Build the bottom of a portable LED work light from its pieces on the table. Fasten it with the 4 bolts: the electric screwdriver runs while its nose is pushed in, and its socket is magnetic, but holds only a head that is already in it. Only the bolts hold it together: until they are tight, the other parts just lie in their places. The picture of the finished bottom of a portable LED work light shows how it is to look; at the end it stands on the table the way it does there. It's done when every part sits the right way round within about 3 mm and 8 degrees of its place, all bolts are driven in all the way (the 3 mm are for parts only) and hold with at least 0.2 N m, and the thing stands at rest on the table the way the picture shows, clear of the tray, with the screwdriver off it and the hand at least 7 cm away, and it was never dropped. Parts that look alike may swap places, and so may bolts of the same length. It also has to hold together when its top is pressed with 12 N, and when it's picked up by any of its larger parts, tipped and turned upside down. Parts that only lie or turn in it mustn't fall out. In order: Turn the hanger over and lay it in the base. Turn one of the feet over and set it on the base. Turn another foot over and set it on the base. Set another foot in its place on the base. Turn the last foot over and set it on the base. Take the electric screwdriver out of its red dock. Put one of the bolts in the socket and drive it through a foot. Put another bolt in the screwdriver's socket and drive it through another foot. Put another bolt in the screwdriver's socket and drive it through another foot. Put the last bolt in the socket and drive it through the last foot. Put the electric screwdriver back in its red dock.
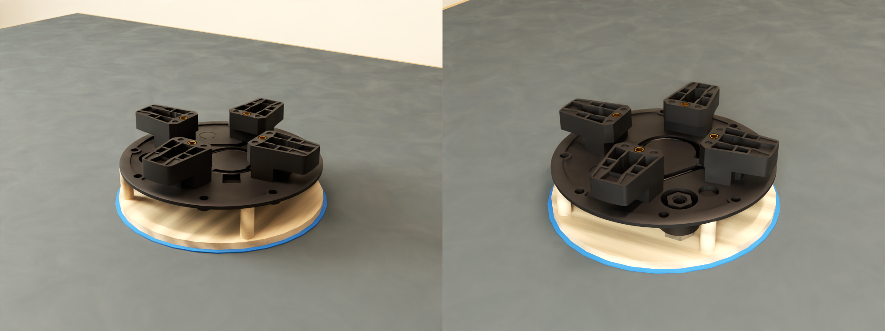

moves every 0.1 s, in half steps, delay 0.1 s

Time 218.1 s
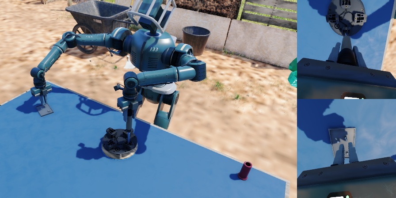C536 R353737556500600500567500574012e390649614 L492687469500600500581500559035e566624483

hold
hold
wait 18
L498500499
hold
L498502499
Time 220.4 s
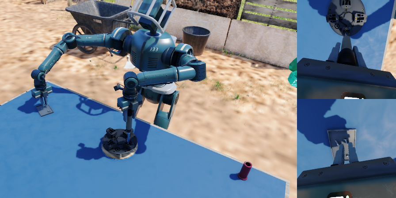C536 R353739556499600500567500574012e390650613 L492687469500600500581500559035e566624483

L500504500
L500504500
L501504498
L501506498
L502508501
